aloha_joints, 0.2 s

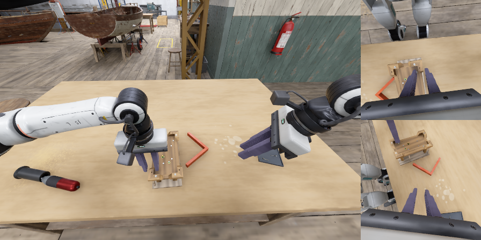R joints 77 76 -70 131 -85 75 -6, 382 -218 918, 20 34 -92, 87 -49 1, 26. L joints 80 31 -82 117 -96 96 -92, 369 91 855, 0 0 -100, -5 100 0, 28. Torso joints 300. Base. Camera 153 -3 1275, 73 -2 -68, -3 -100 0
[1.405, 0.547, -1.430, 2.035, -1.669, 1.682, -1.613, 0.22, 1.352, 1.327, -1.216, 2.286, -1.479, 1.303, -0.113, 0.20, 0.300, 0.000, 0.000, 0.000]

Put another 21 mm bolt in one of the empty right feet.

[1.433, 0.557, -1.394, 2.039, -1.623, 1.702, -1.590, 0.15, 1.323, 1.304, -1.242, 2.170, -1.510, 1.349, -0.249, 0.28, 0.300, 0.000, 0.000, 0.000]
